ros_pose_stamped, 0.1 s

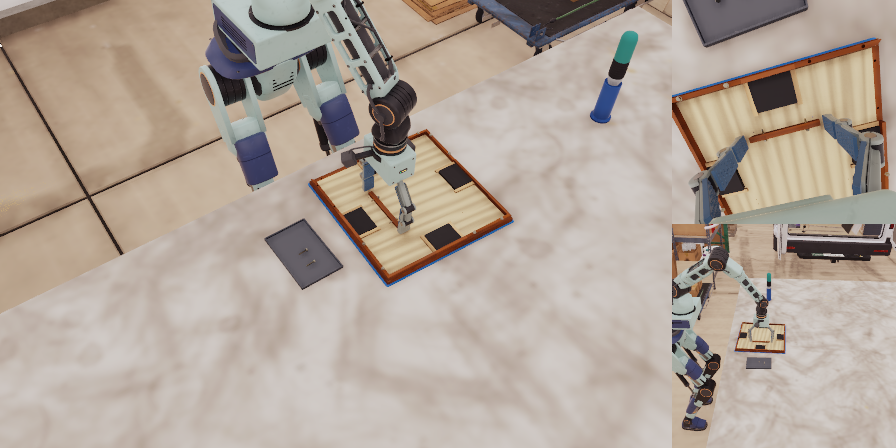R 503 -49 23, -1 0 -100, -100 5 1, 123. Base. Camera 1214 -636 1099, -53 34 -78, 56 83 -1
pose: {position: {x: 0.5033, y: -0.0494, z: 0.0232}, orientation: {x: 0.688, y: -0.726, z: -0.004, w: 0.002}}
gripper: {position: 0.1226}
base: {forward: 0.0000, left: 0.0000, turn_left: 0.000}

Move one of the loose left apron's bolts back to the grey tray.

pose: {position: {x: 0.5016, y: -0.0483, z: 0.0352}, orientation: {x: 0.687, y: -0.726, z: -0.004, w: 0.002}}
gripper: {position: 0.1175}
base: {forward: 0.0000, left: -0.0001, turn_left: 0.000}
